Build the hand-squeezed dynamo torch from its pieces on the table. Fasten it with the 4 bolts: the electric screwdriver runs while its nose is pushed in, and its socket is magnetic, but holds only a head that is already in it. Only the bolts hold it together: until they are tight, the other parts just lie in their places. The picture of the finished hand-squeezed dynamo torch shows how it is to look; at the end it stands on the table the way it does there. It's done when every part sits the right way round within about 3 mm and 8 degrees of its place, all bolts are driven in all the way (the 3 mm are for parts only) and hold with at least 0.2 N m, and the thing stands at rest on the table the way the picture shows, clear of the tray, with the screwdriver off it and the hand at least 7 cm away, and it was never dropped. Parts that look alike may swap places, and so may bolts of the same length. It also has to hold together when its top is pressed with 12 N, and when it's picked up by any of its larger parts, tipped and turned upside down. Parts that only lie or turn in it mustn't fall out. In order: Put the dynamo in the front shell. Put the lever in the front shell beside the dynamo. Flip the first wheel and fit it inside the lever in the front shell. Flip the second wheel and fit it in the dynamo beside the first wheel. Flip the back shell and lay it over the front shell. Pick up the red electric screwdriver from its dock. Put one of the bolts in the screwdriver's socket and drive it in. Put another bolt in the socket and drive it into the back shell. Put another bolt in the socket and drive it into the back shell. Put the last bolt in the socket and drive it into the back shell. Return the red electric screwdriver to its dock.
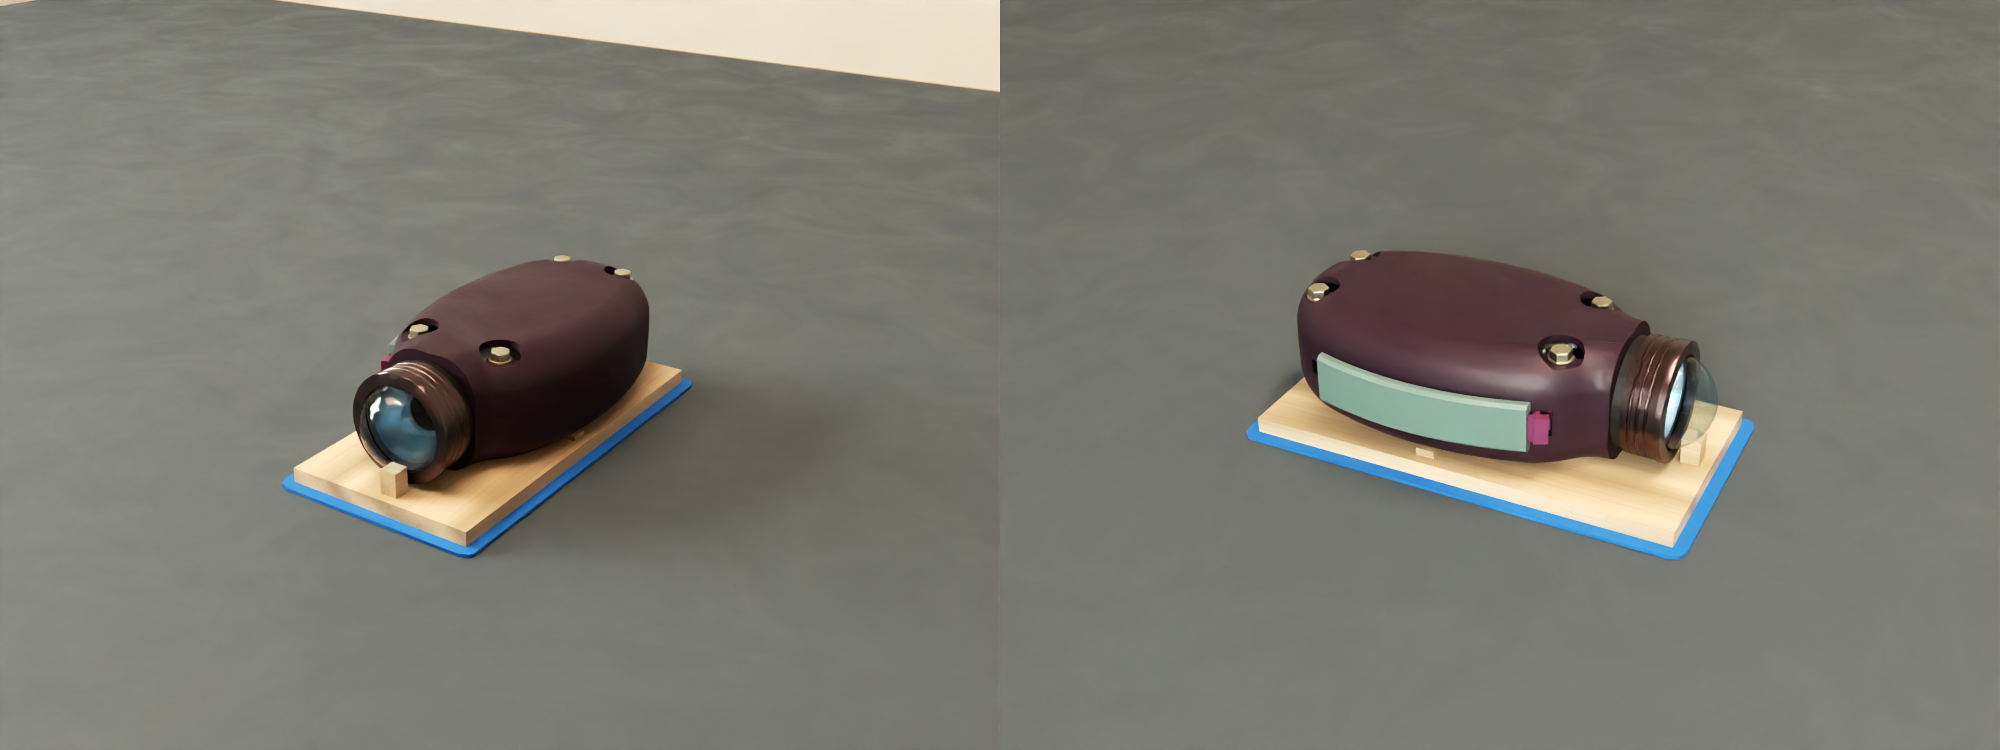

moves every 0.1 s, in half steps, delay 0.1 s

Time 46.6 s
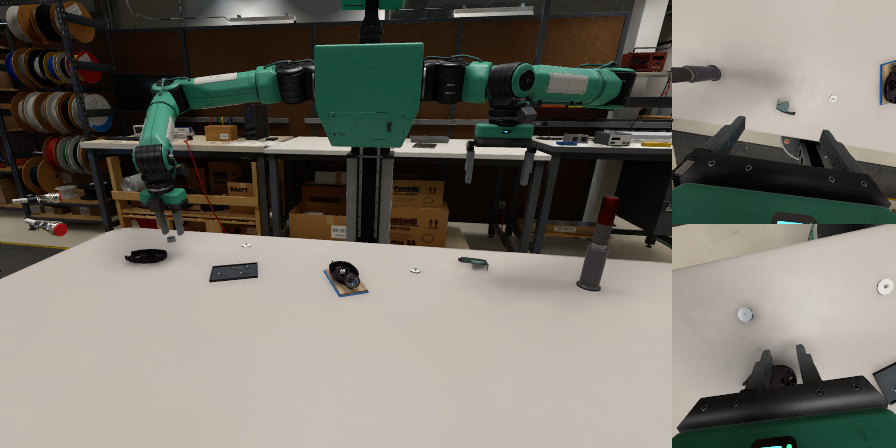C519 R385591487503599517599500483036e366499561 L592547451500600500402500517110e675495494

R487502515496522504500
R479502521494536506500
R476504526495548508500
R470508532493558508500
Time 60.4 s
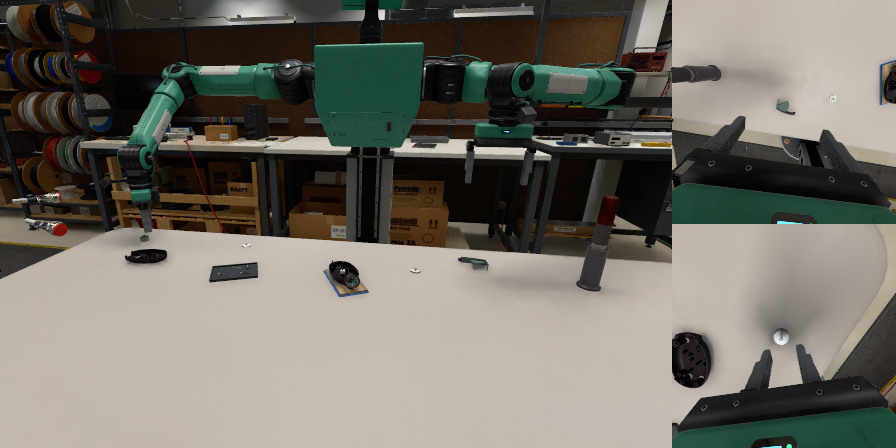C519 R356596509500600500456500590036e367486584 L592547451500600500402500517110e675495494

R501498508498464500500
R500498506498472500500
R500498506500480500500
R502498504500488500500
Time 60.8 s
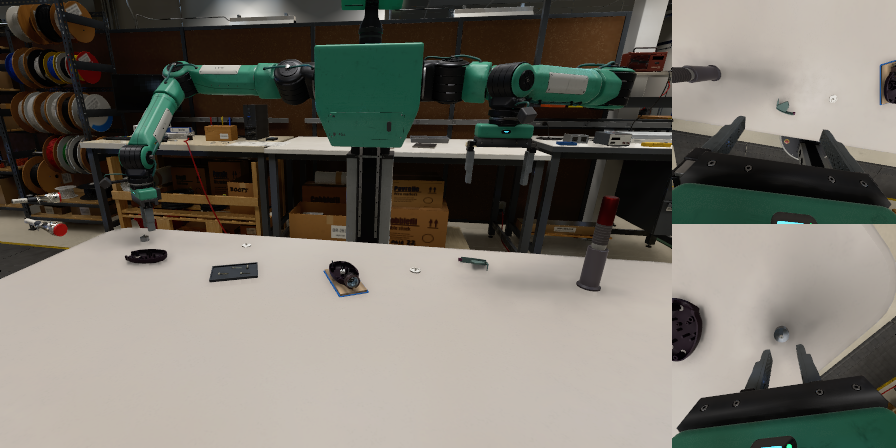C519 R356596511500600500435500576036e367485584 L592547451500600500402500517110e675495494

hold
hold
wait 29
R500498500500498500500
R500498500500488500500
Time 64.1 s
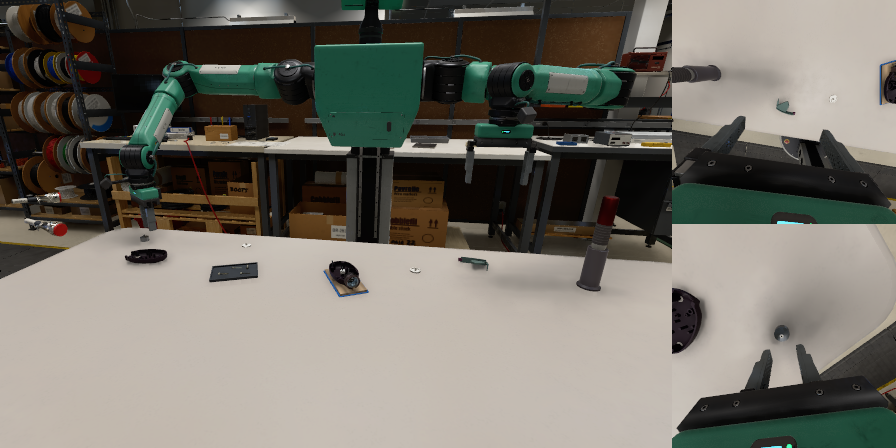C519 R356596511500600500429500571036e368484585 L592547451500600500402500517110e675495494

R498498498500474500500
R498498496500460500500
R496498496500446500500
R496498496500436502500
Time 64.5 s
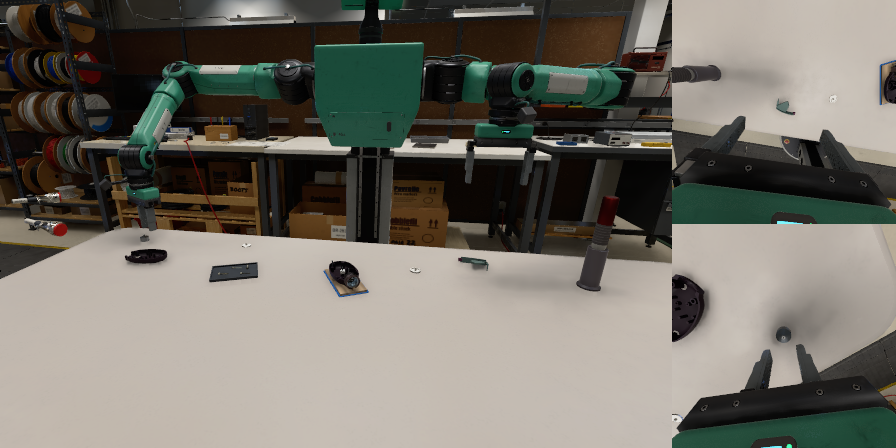C519 R356596510500600500418500557036e367485584 L592547451500600500402500517110e675495494

R496498496500430500500
R498498496500428500500
R498498494498428500500
R496498496498426500500
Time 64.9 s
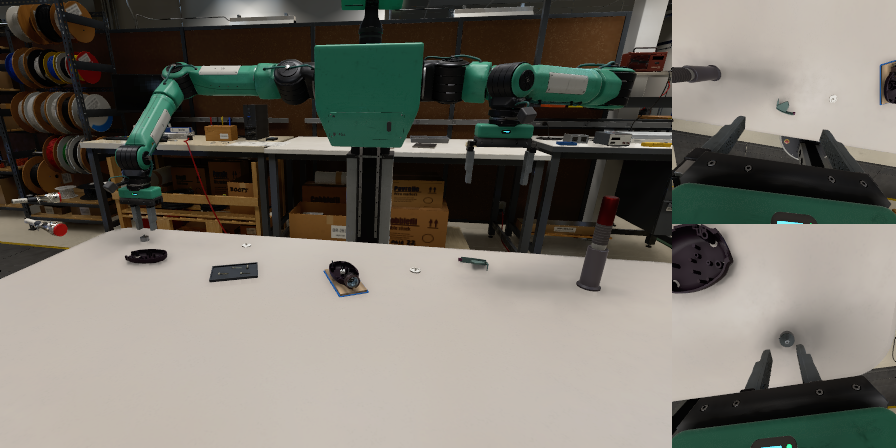C519 R355596509500600500401500511036e367486583 L592547451500600500402500517110e675495494

R496498496500426500500
R496498496500426500500
R496498496500426500500
R494496496500428500500
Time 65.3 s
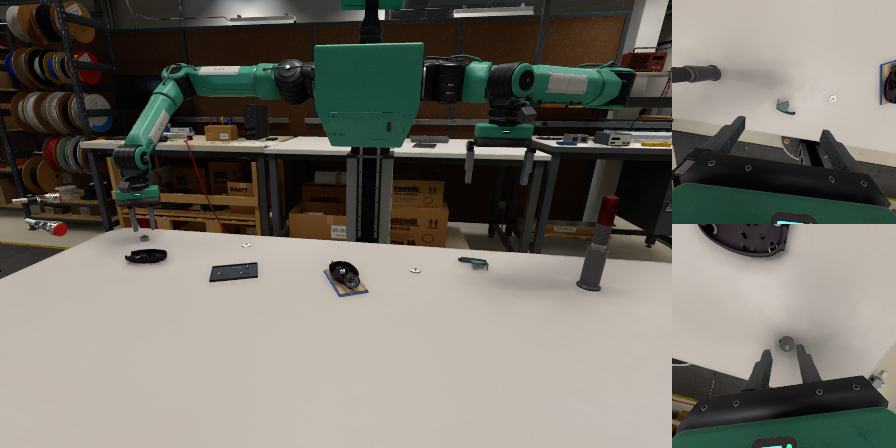C519 R353596508500600500409500457036e367487583 L592547451500600500402500517110e675495494

R494496494500428500500
R494496494500426500500
R496498494500426500500
R496498494500426500500
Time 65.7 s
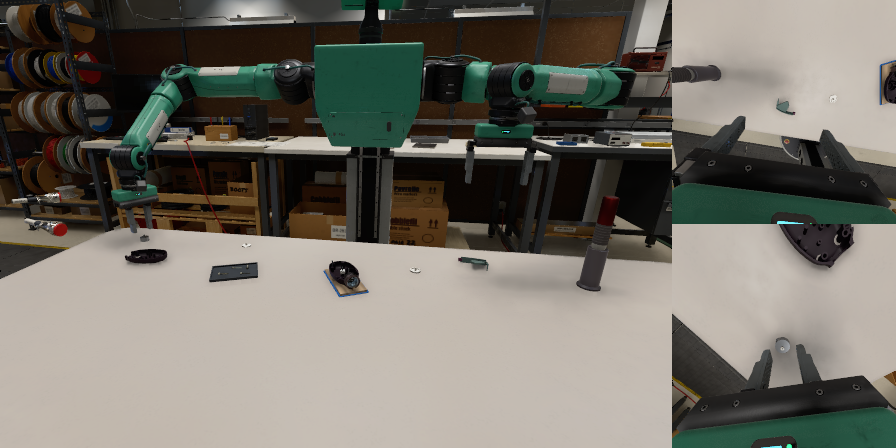C519 R352596507500600500444500417036e367487582 L592547451500600500402500517110e675495494

R496498494498428500500
R496496494498428500500
R496496496500426502500
R498498496500430502500
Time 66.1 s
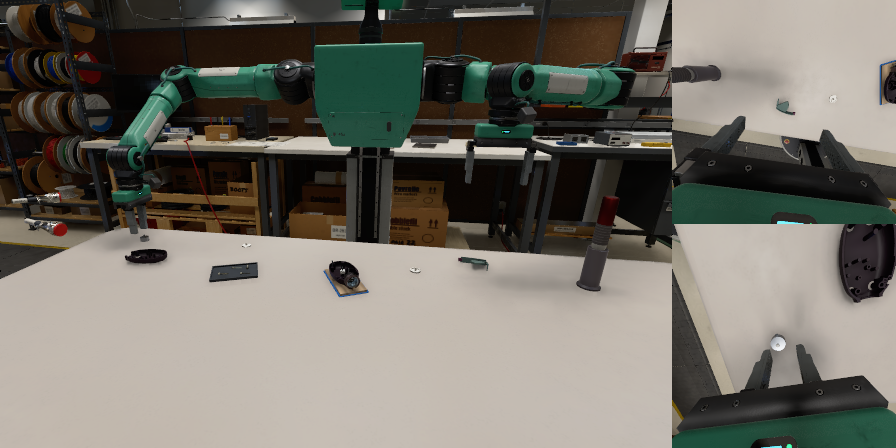C519 R351596505500600500495500400036e367488581 L592547451500600500402500517110e675495494

R498500496500432500500
R496498496500440500500
R496498498500448500500
R498498498500456500500
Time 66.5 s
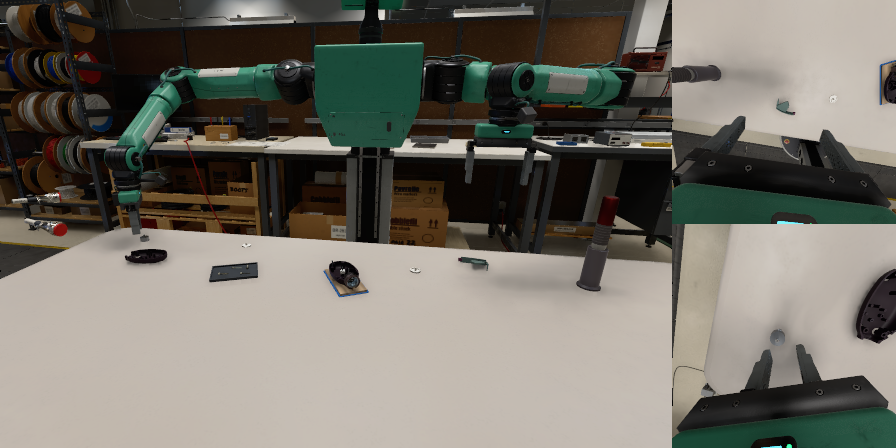C519 R350596504500600500542500409036e367489580 L592547451500600500402500517110e675495494

R498498498500464500500
R498498498500474500500
R500496498500484500500
R500496500500492500500
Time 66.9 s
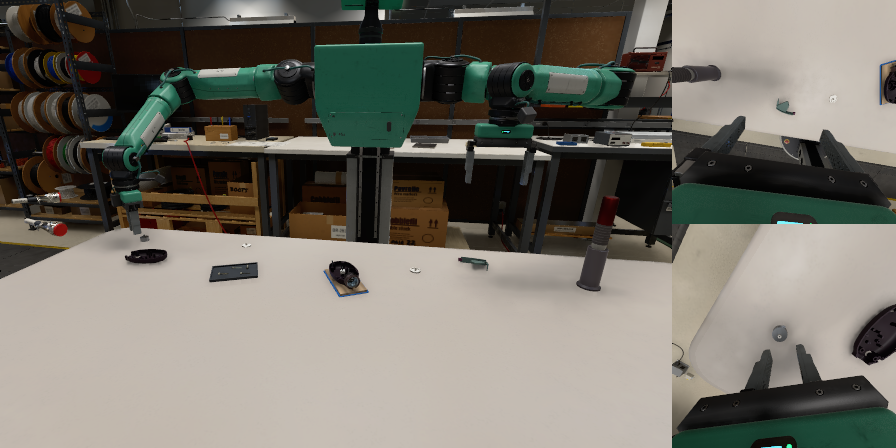C519 R349596504500600500565500424036e367490580 L592547451500600500402500517110e675495494

hold
R502498502
hold
hold
hold
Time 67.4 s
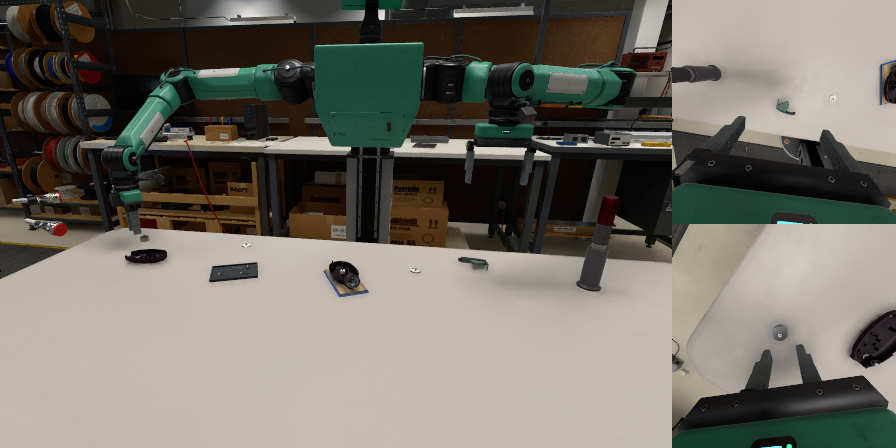C519 R349596503500600500568500427036e367490580 L592547451500600500402500517110e675495494

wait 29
R500498502500504500500
R500498504500512500500
R498498506500520500500
R499498508500528502500
R497498508498530502500
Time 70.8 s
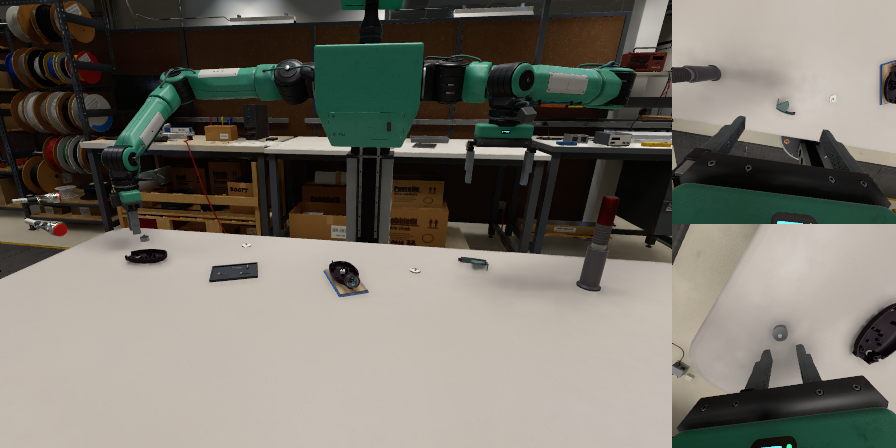C519 R349596504500600500562500421036e367490580 L592547451500600500402500517110e675495494

R498498506498528500500
R496498504500524500500
R498498504500516500500
R498498504500510500500
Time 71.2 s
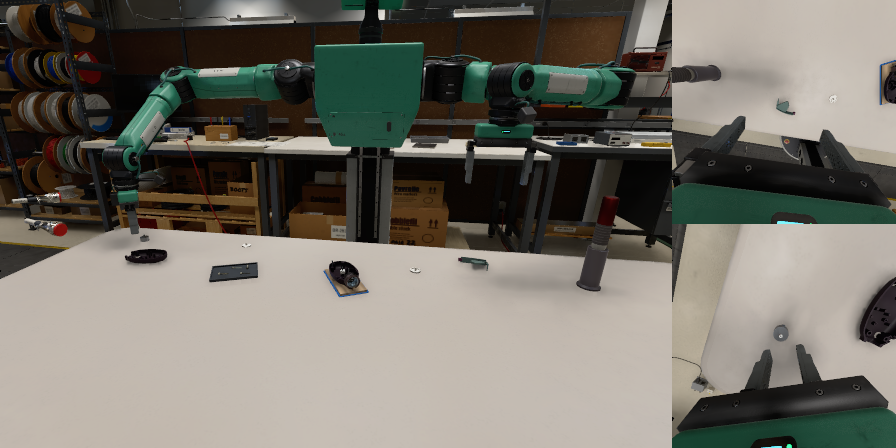C519 R348596505500600500545500411036e367489580 L592547451500600500402500517110e675495494

hold
R502496502500502500500
hold
hold
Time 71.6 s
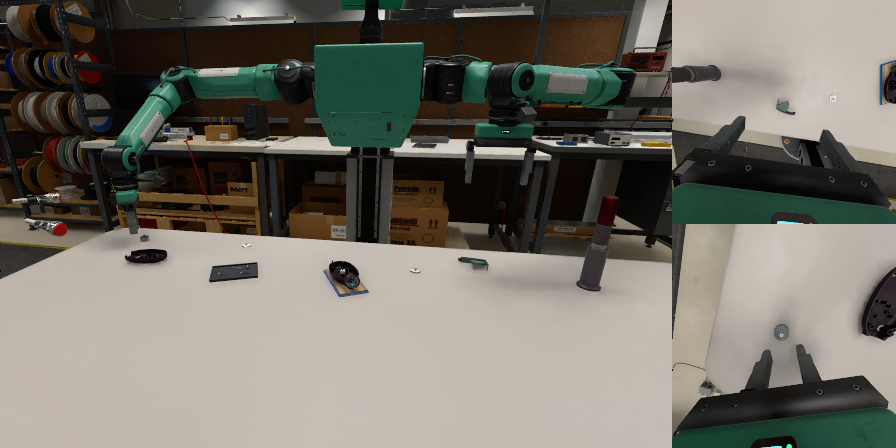C519 R347596505500600500540500408036e367489580 L592547451500600500402500517110e675495494

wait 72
R504500502500500500496
R512504505
R519510509
R523514511500502500500
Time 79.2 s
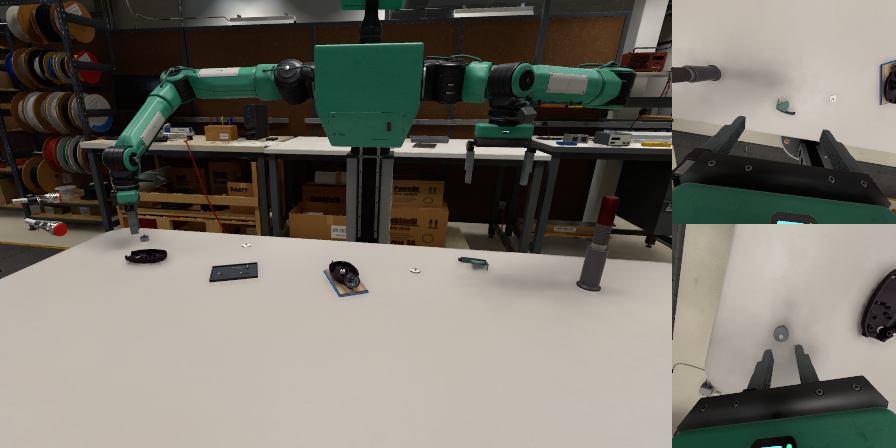C519 R349597505500600500540500408032e367489580 L592547451500600500402500517110e675495494

R523518511
R514518507
R506516506
R502514502
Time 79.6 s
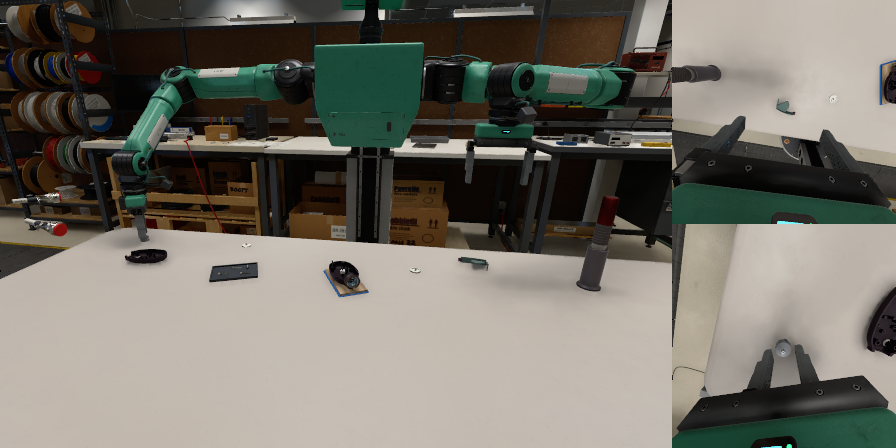C519 R352600507500600500539500408032e367489580 L592547451500600500402500517110e675495494

R500508502
hold
hold
R502498500
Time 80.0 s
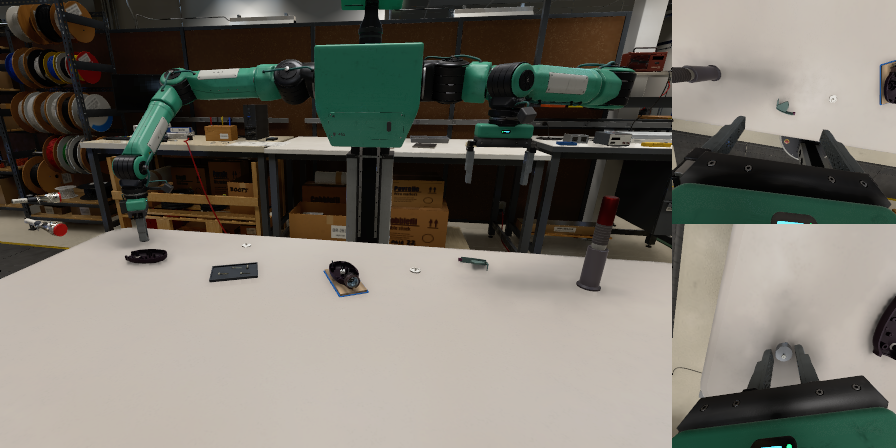C519 R352603507500600500539500408032e367491580 L592547451500600500402500517110e675495494

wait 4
R500498502
hold
hold
R502498502500500500468
hold
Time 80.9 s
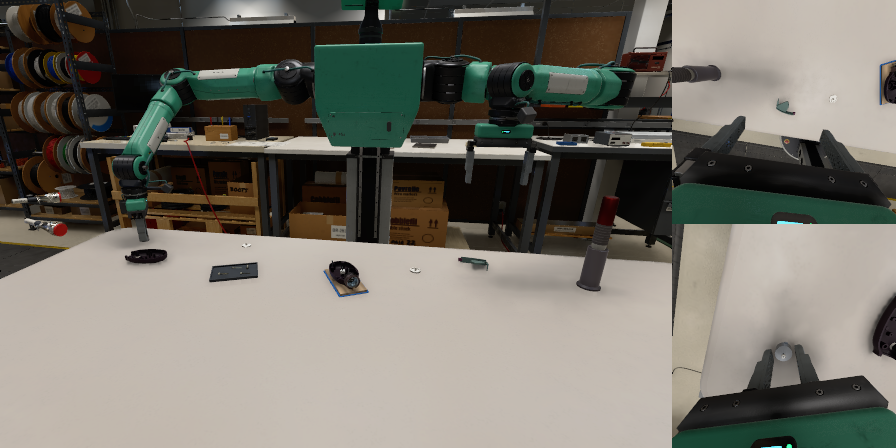C519 R352603507500600500539500408032e367491580 L592547451500600500402500517110e675495494

hold
hold
R502498502
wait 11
R500486502500502500500
R500470500500504500500
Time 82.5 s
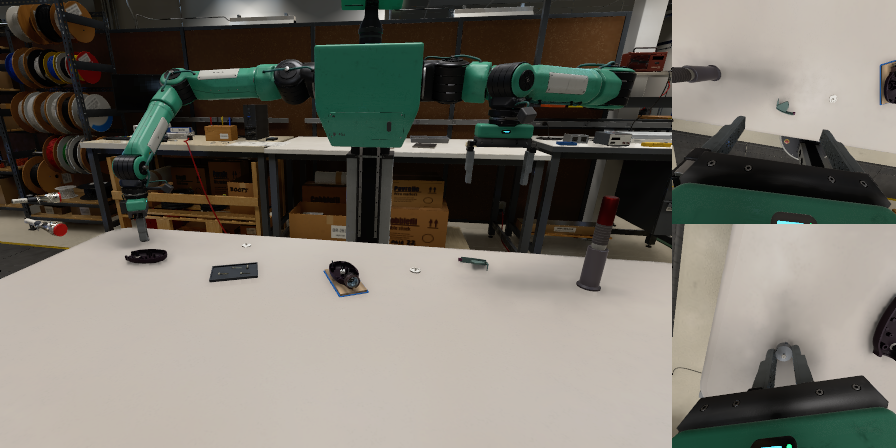C519 R352603507500600500539500408023e367491580 L592547451500600500402500517110e675495494

R504448498498510500500
R512434497500518500500
R533430490500528500500
R559438478500538500500
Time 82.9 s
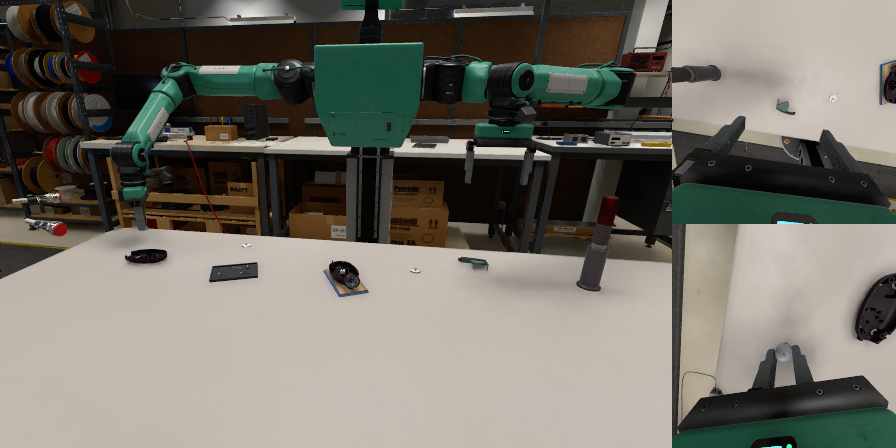C519 R353594507500600500532500405023e367486583 L592547451500600500402500517110e675495494

R578456469500544500500
R592476464500546500500
R596492462500546500500
R594498462500546500500
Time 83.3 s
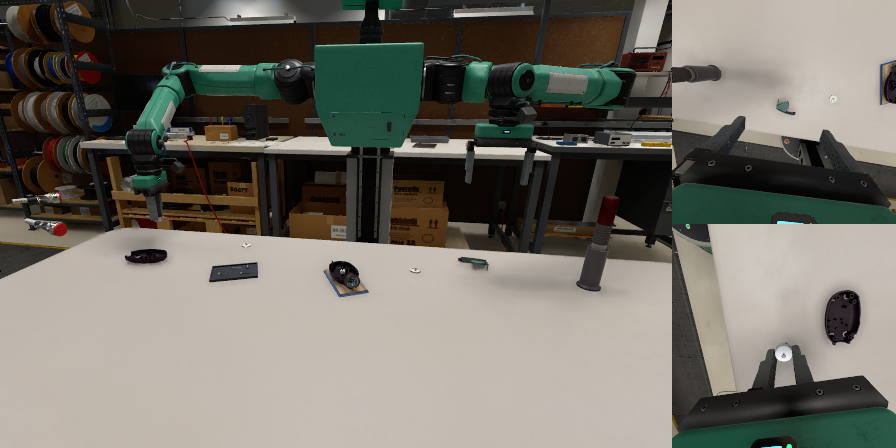C519 R371584500500600500498500400023e367485583 L592547451500600500402500517110e675495494

R594496460500548500500
R598494460500548500500
R598494462500546500500
R596496462498546500500
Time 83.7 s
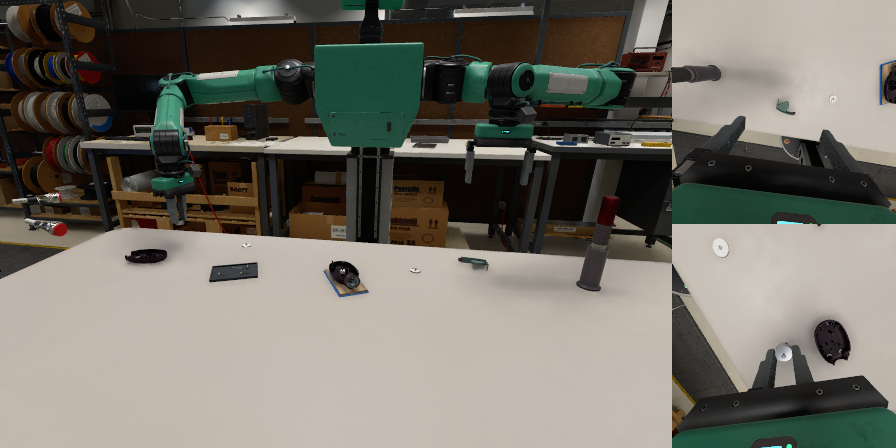C519 R388584492499600500468500405023e366494575 L592547451500600500402500517110e675495494

R600498462498548498500e504554442
R598496464500548498500
R600492464500548500500
R596490464500546500500
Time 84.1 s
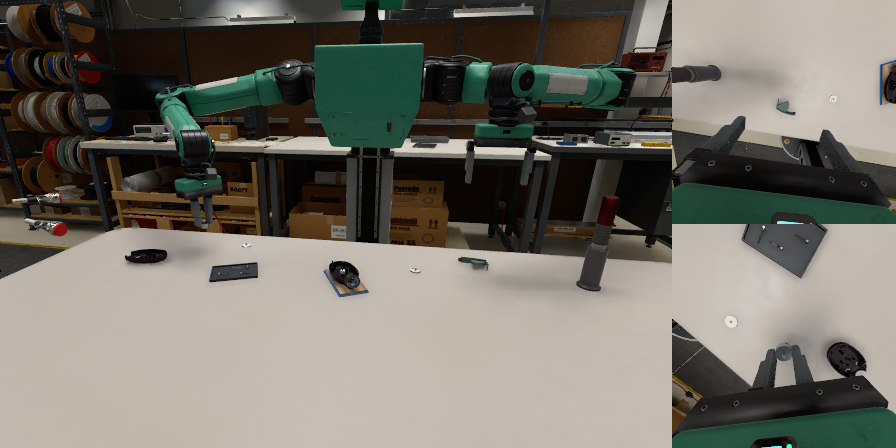C519 R412583483500600500434500425023e367506564 L592547451500600500402500517110e675495494

R596492464500546500500
R594496464500548500500
R596496464500546500500
R598496462500546500500
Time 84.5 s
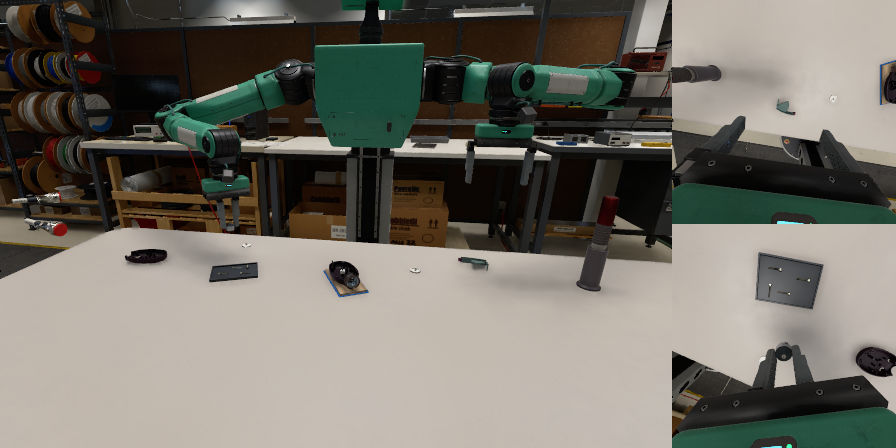C519 R432582475500600500413500451023e372519548 L593547451500600500402500517110e675495494

R598498462500548500500
R596500464498548500500
R596498466498546500500
R596496468498546500500
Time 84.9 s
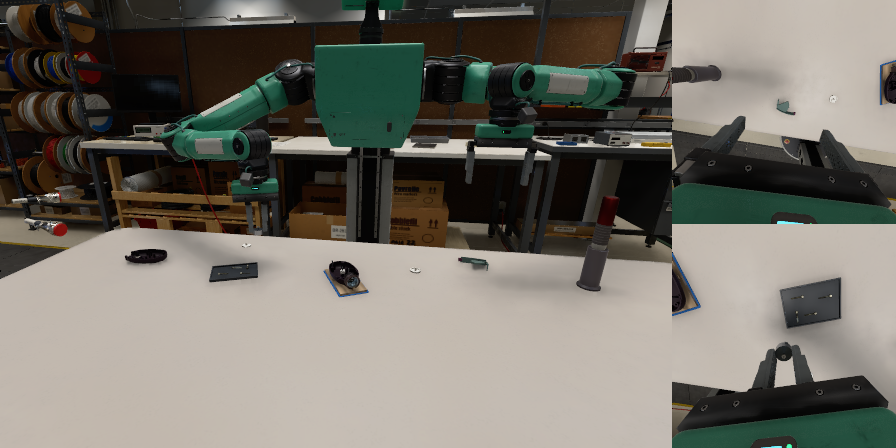C519 R450582467500600500402500480023e383532531 L593548451500600500402500517110e675495494

R598494466500548500500
R598496462500548500500
R596496460500546500500e579524425
R596496460498546500500e573504423
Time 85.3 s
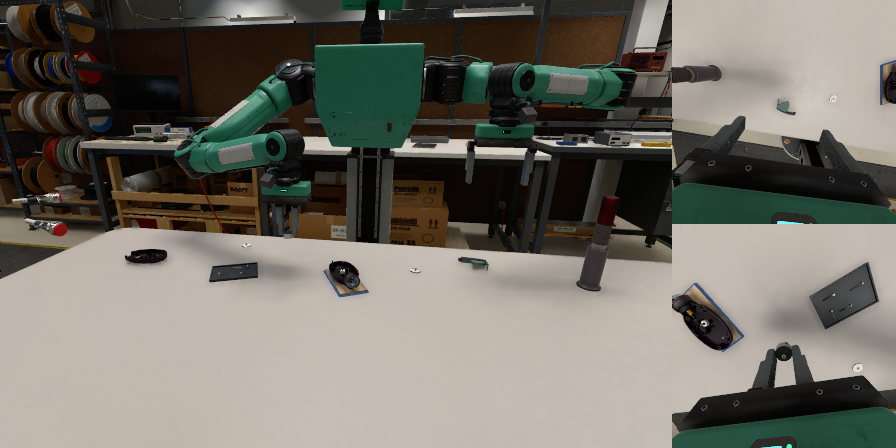C519 R471582459500600500401500514023e398542515 L593548451500600500402500517110e675495494

R592492460498546500500e565484422
R592492460498548498500e570486427
R590496462500546498500
R590504468500544498500e583508451
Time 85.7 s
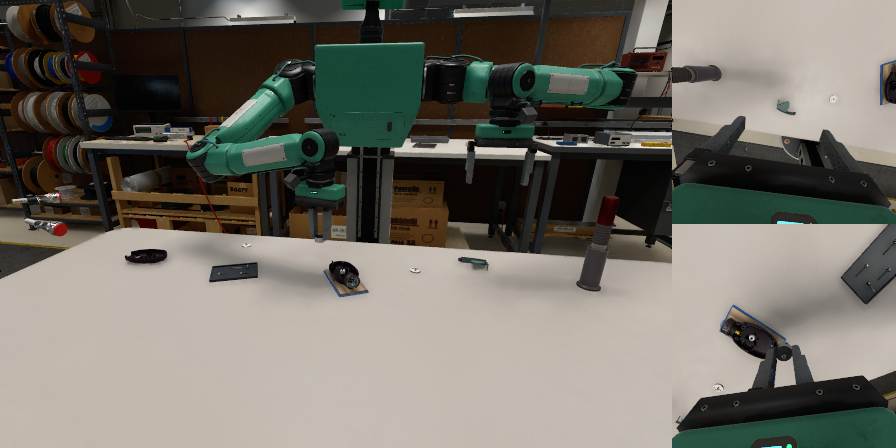C519 R493581449500600500414500551023e413541499 L593548451500600500402500517110e675494494

R580514473498538500500e569496454
R562526474498530500500
R541536481498520498500
R520540493500514498500
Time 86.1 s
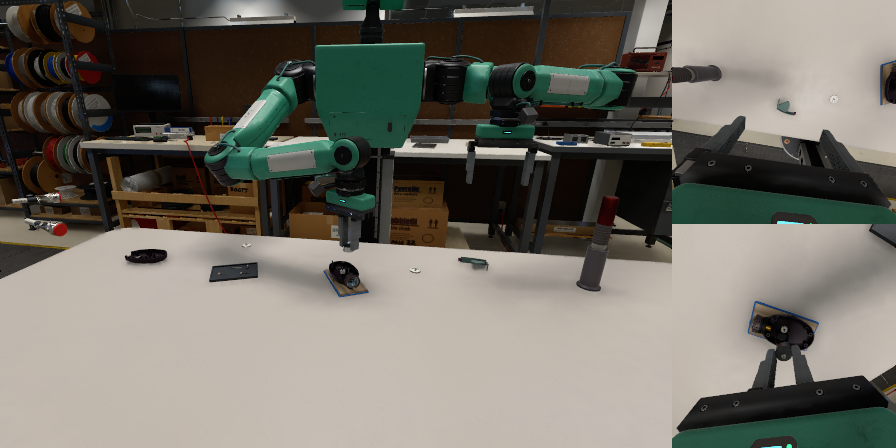C519 R509585443500600500429500571023e428541490 L593548451500600500402500517110e675495494

R504534500
R500526502500504500500
R500516504
hold
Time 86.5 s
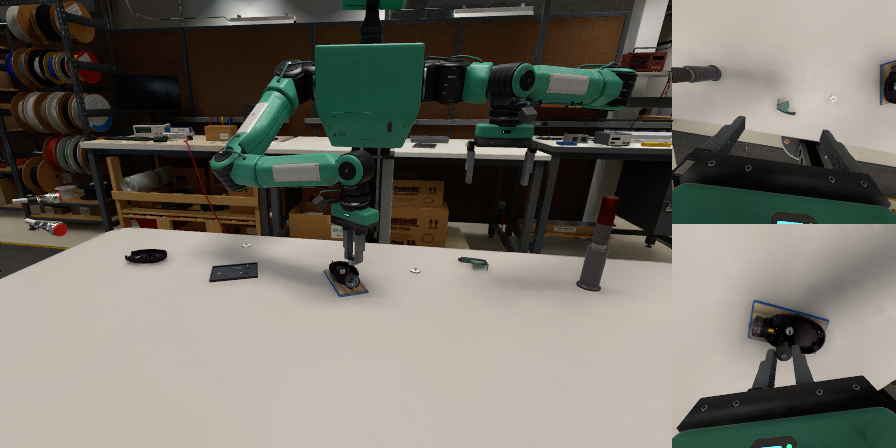C519 R511592442500600500433500575023e432545491 L593547451500600500402500517110e675495494

hold
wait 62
R496498504
R492498506498500500500
R491502509
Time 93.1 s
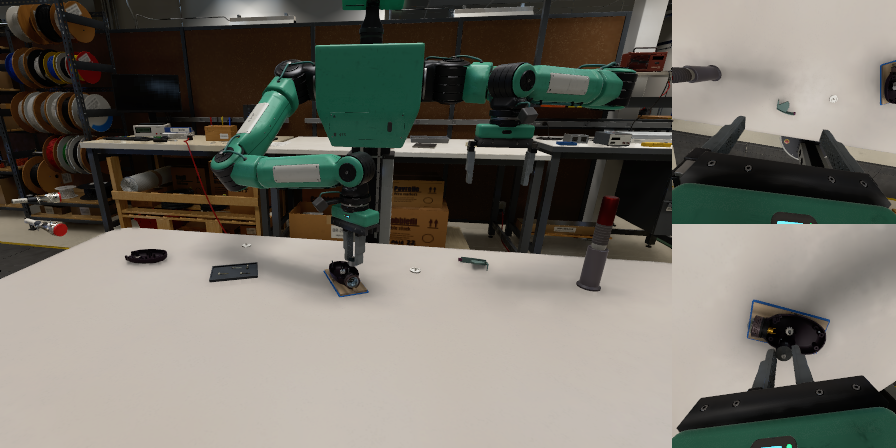C519 R511593442500600500433500574023e432545491 L593548451500600500402500517110e675495494

R492506506
R496508504
R498508502
R498510502
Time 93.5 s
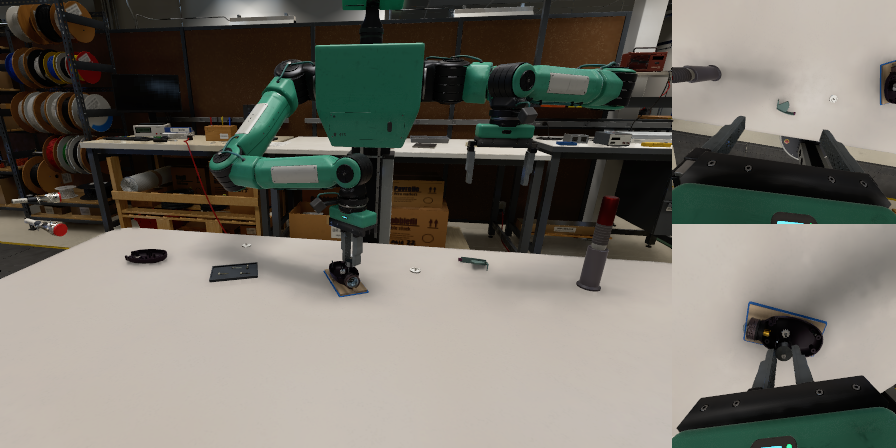C519 R509594443500600499433500575023e430546492 L593548451500600500402500517110e675495494

R498510502
R498508502
R498506502
hold
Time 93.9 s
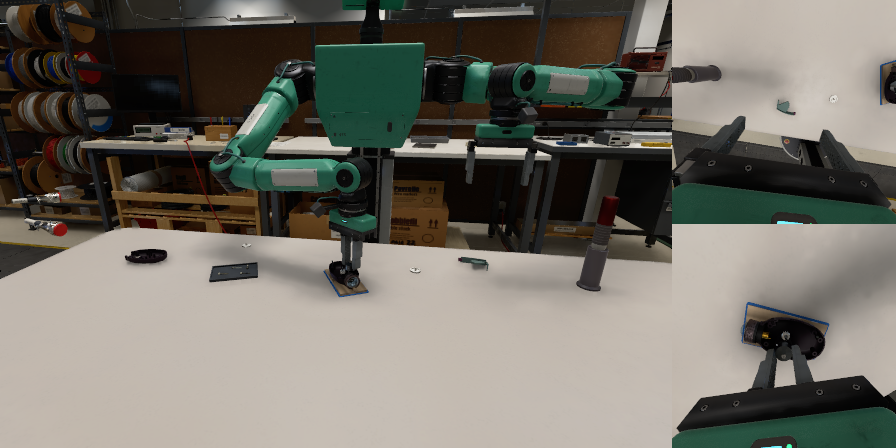C519 R509596443500600499433500574023e430547493 L593548451500600500402500517110e675495494

R498502502
hold
hold
R500500502
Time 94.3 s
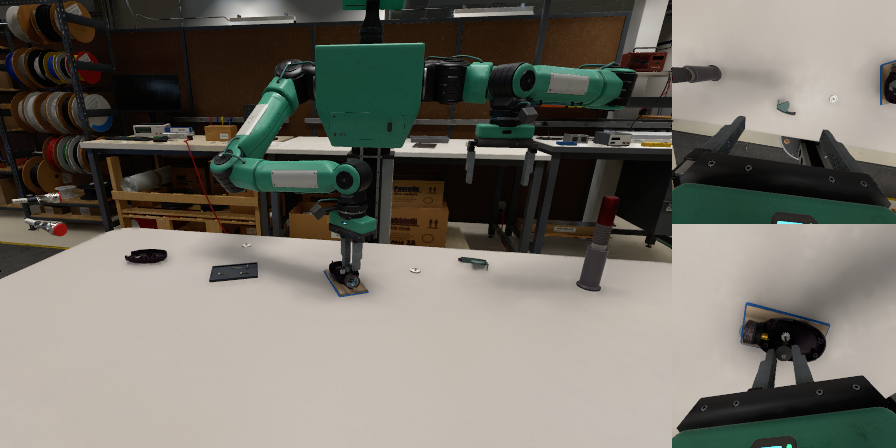C519 R509597443500600499433500574023e431547493 L593548451500600500402500517110e675495494

hold
R498502502
R496502502
R498498502
hold
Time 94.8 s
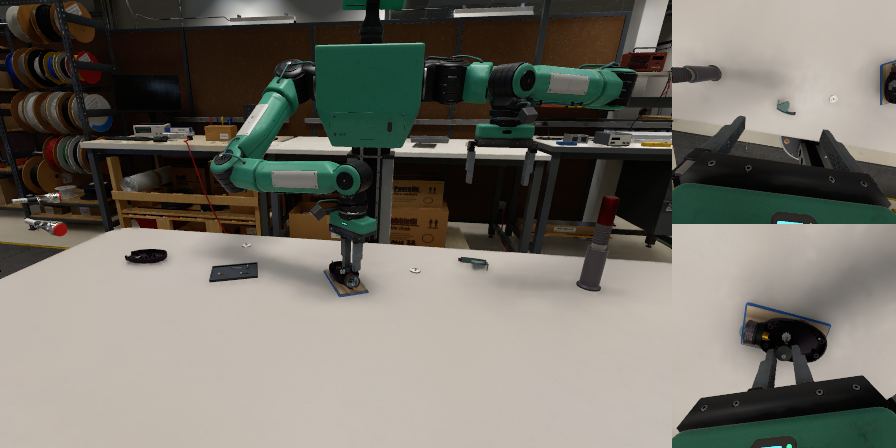C519 R510597443500600499433501574023e431547493 L593548451500600500402500517110e675495494

hold
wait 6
R496498504500492500500
R496500502500482500500
R498500502500486500500
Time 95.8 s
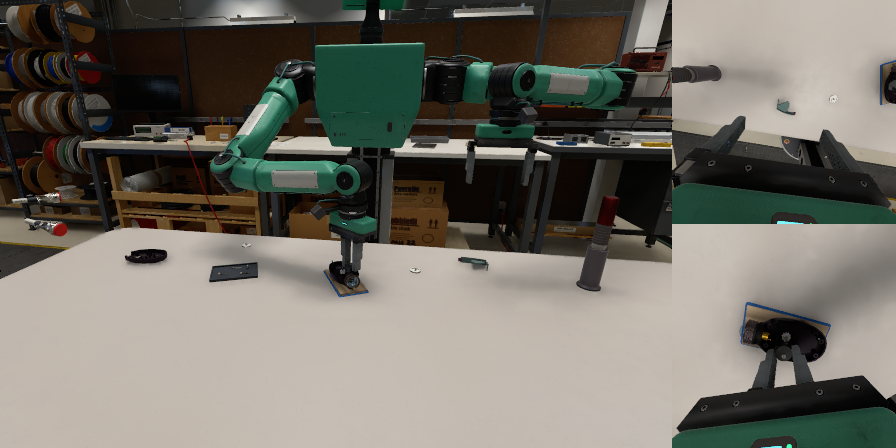C519 R509597443500600499432500573023e430547493 L593548451500600500402500517110e675495494

R498502502500498500500
R498500502500512500500
R498500502500524500500
R498500504500526500500
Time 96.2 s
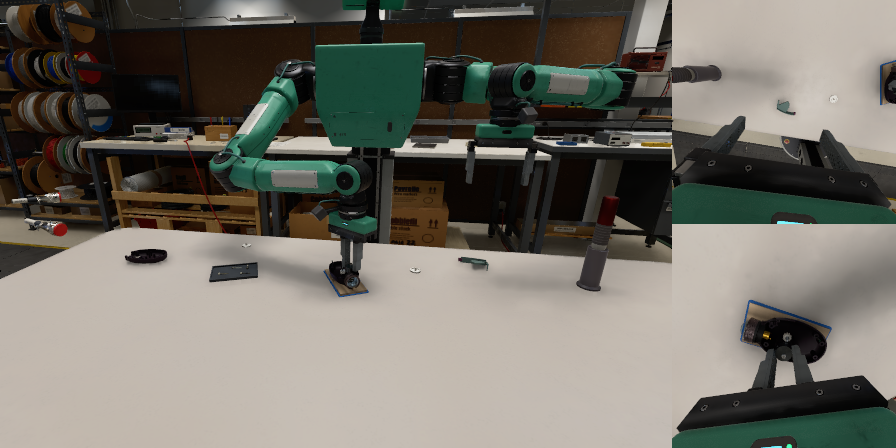C519 R509597443500600499430500571023e430546493 L593548451500600500402500517110e675495494

R498500504500518500500
R496500504500504500500
R496500504500488500500
R494500504500476500500
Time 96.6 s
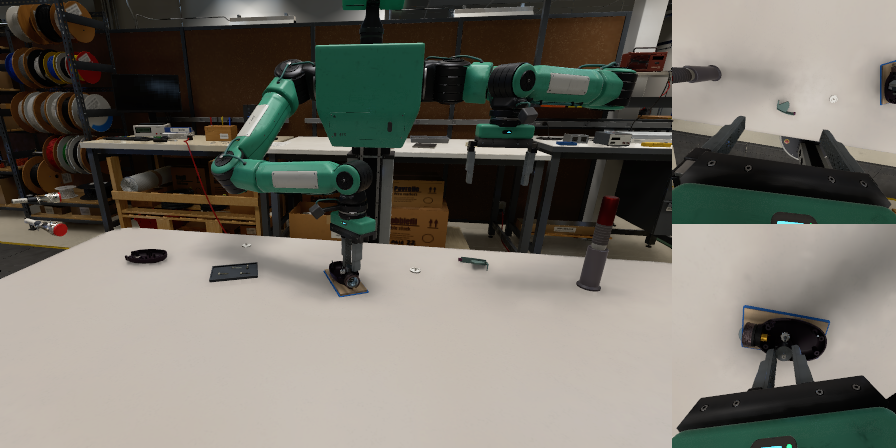C519 R510597443500600499439501580023e431548493 L593548451500600500402500517110e675495494

R496500502500474500500
R496500502500482500500
R496500502500496500500
R496500502500512502500
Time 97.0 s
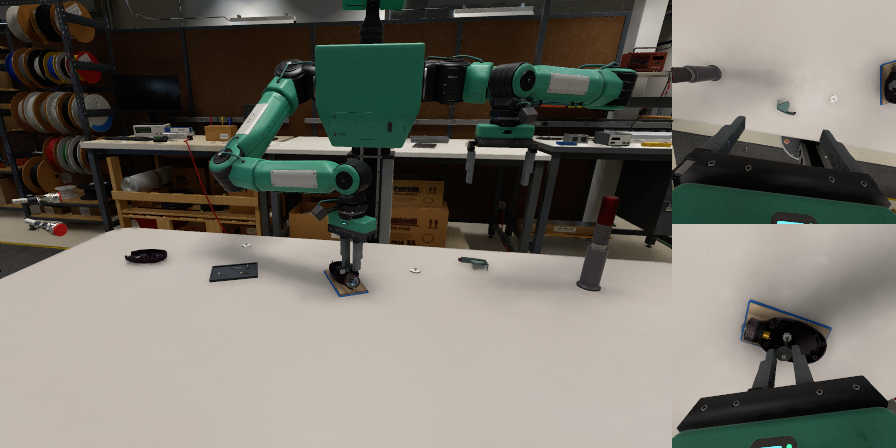C519 R509597443500600499428501569023e430546493 L593548451500600500402500517110e675495494

R496500500500526502500
R498500502500526500500
R498500502500518500500
R498500502500502500500
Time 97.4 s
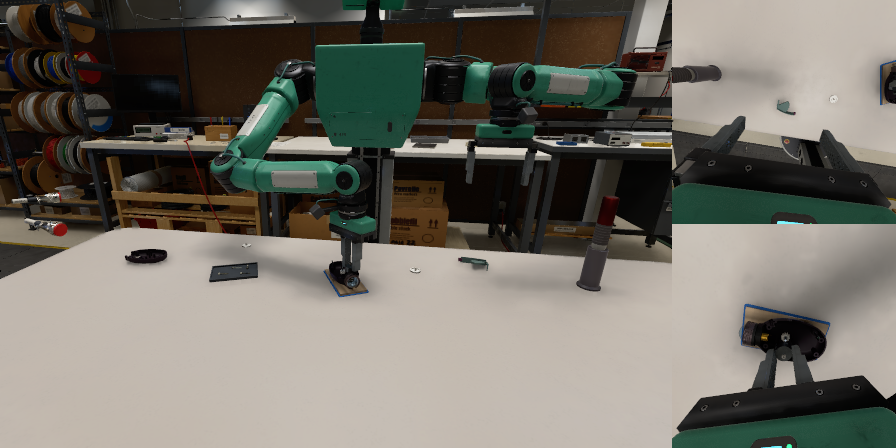C519 R509597443500600499436501577023e431548493 L593548451500600500402500517110e675495494

R498500502500486500500
R496500502500484500500
hold
hold
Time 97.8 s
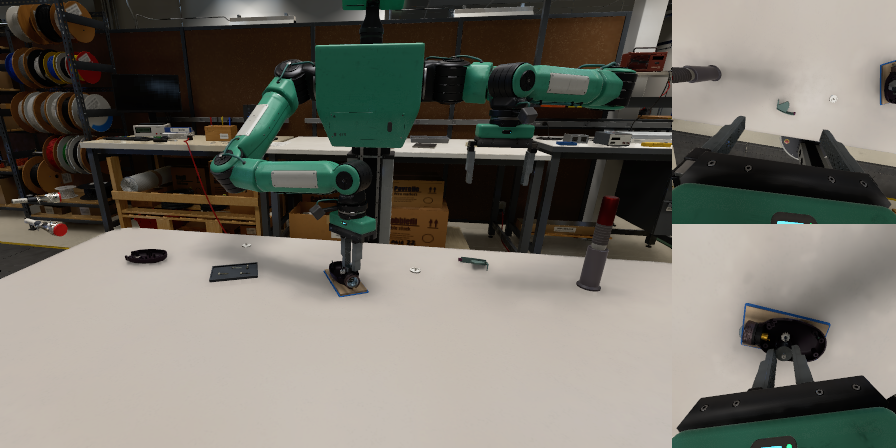C519 R509597443500600499434501575023e430547493 L593548451500600500402500517110e675495494

hold
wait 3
R498500502500510500500
R498500502500520500500
R496500504
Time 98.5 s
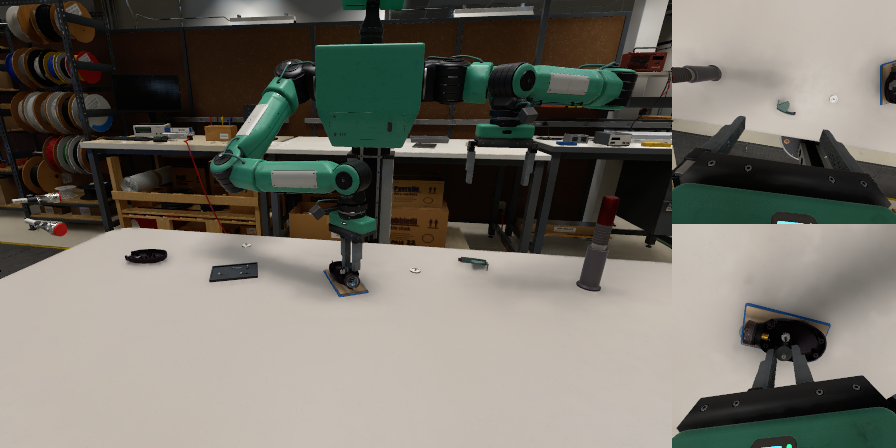C519 R509597443500600499436501577023e430547493 L593548451500600500402500517110e675495494

R496500504500500502500
R496500504500482502500
R496500504500470500500
R496500502500470500500
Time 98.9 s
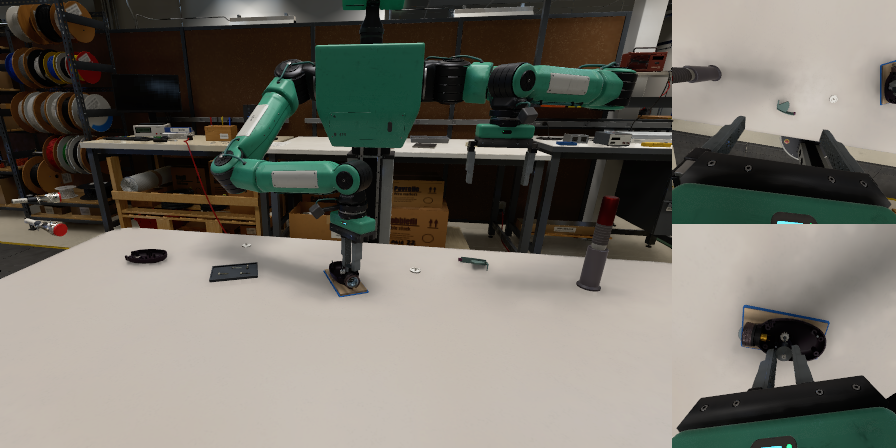C519 R509597443500600499436501577023e431547493 L593548451500600500402500517110e675495494

R496500502500480500500
R498500502500500500500
R498500502500520500500
R500500502500530500500
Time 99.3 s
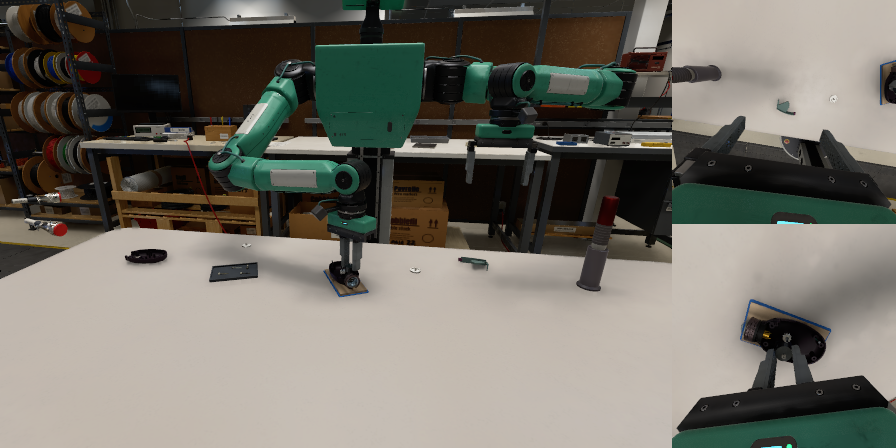C519 R509597443500600499426501567023e430546493 L593548451500600500402500517110e675495494

R500500502500530500500
hold
R500498502500500500500
R500498502500482500500
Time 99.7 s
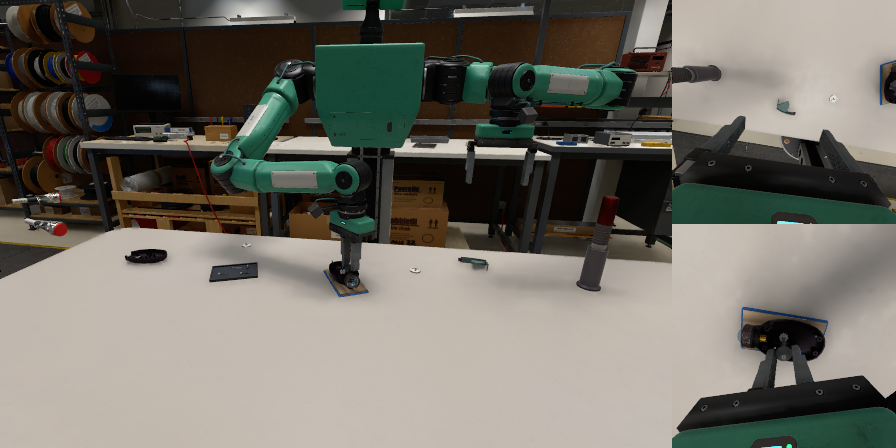C519 R509597443500600499441501581023e431548494 L593548451500600500402500517110e675495494

R500500502500468500500
R498500502500470498500
R498498502500482498500
R498500502500502500500
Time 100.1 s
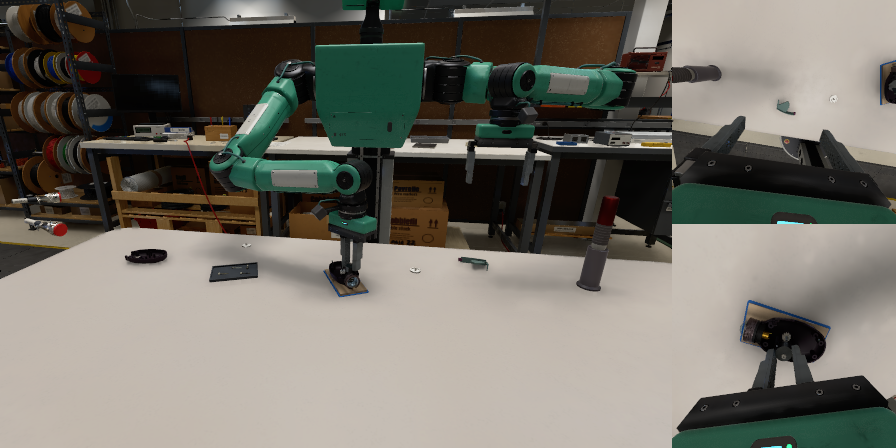C519 R509597443500600499428500569023e430546492 L593548451500600500402500517110e675495494

R498500502500518500500
R500500502498518500500
R500500502498510500500
hold
